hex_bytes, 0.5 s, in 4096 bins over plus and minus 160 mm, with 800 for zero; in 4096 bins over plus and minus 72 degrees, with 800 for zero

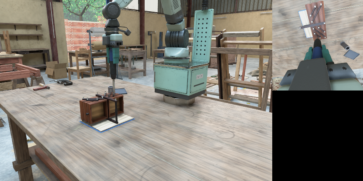R -112 107 964, 0 100 0, -72 0 70, 31. Camera 389, 0 26 97, 100 1 0

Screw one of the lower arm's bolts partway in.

7C083B780800800800FEE
